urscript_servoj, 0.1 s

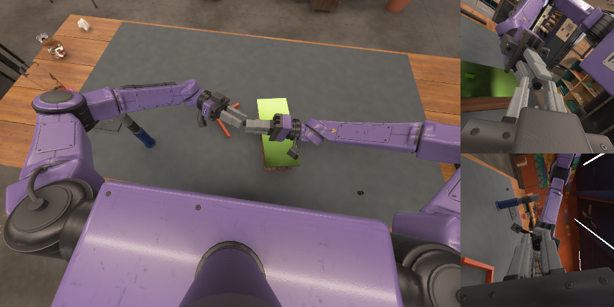R joints 97 50 46 114 52 -52 -46, 392 -13 199, -5 100 1, 2 -1 100, 15. L joints 73 45 79 93 18 -77 -68, 408 19 199, -42 -91 0, -82 38 42, 27. Torso joints 745. Base. Camera 106 8 675, 36 5 -93, 14 -99 0
servoj([1.6863, 0.8678, 0.8070, 1.9936, 0.9006, -0.8997, -0.8004]) # right
rq_move(213) # right
servoj([1.2807, 0.7913, 1.3746, 1.6285, 0.3173, -1.3399, -1.1871]) # left
rq_move(183) # left
set_torso([0.745])
set_base([0.000, 0.000, 0.0000])

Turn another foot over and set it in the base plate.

rq_move(255) # right
servoj([1.2805, 0.7868, 1.3734, 1.6376, 0.3120, -1.3230, -1.1942]) # left
set_base([0.000, 0.000, 0.0001])
